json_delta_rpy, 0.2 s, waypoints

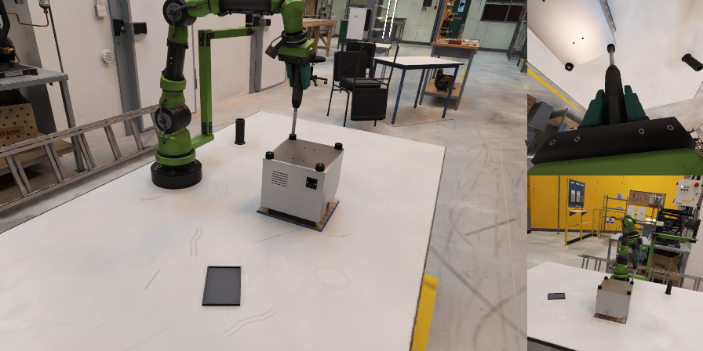R 363 145 353, 6 35 -94, -99 16 0, 33. Camera 752 -830 563, -40 80 -45, 88 47 5

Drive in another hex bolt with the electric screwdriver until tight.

{"arm": {"position": {"x": 0.0, "y": -0.2, "z": 1.0}, "rotation": {"roll": -0.1, "pitch": 0.0, "yaw": 0.0}, "grip": 0.01}}
